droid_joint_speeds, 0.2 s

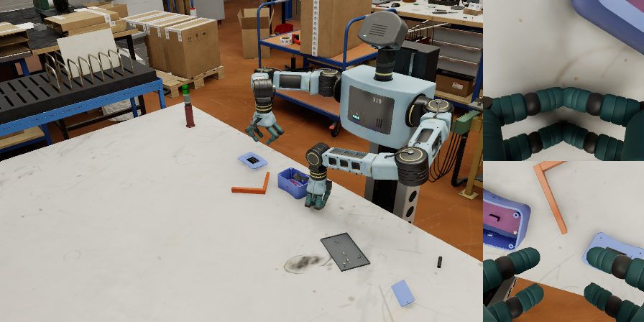R joints 89 59 -75 113 -85 103 -56, 431 -234 165, 0 1 -100, 34 -94 -1, 35, tips 19 -26 110, 19 26 110, -19 26 110, -19 -25 110. L joints 80 23 -96 101 -101 84 -79, 414 31 -7, -1 2 -100, -93 -37 0, 0, tips 19 5 108, 19 -5 108, -19 -6 109, -19 6 109. Torso joints 579. Base. Camera 1341 861 929, -51 -70 -51, -79 61 -6

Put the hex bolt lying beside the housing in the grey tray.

[0.00, 0.01, 0.00, 0.01, 0.00, 0.00, 0.00, 0.68, 0.000, 0.000, 0.000, 0.000, 0.000, 0.000, 0.000, 0.000, 0.000, 0.000, 0.000, 0.000, 0.10, 0.01, 0.08, 0.07, 0.10, 0.11, 0.03, 1.00, 0.000, 0.000, 0.000, 0.000, 0.000, 0.000, 0.000, 0.000, 0.000, 0.000, -0.005, -0.002, 0.000, 0.000, 0.000, 0.00]
